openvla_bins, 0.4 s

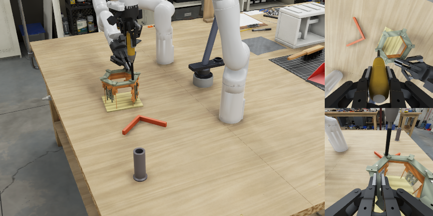R -153 -189 1641, 41 77 -49, -89 23 -38, 8. L -128 -273 1463, 1 86 51, -67 -38 64, 30. Camera 827, 0 -86 -51

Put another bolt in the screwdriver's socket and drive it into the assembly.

128 126 128 128 128 128 27 128 110 117 128 128 128 0
